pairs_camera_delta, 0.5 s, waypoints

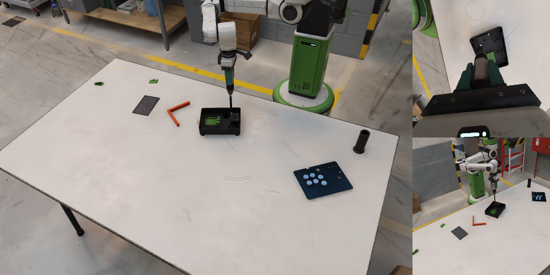R 106 -266 1438, 10 68 72, -25 72 -65, 33. Base. Camera 1897, -9 -68 -73

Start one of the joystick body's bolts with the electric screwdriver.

position x=+1 y=+2 z=+2 rotation rx=+2.2 ry=+15.7 rz=+16.6 grip=-33 | base forward=+0 left=+0 turn_left=+0.0
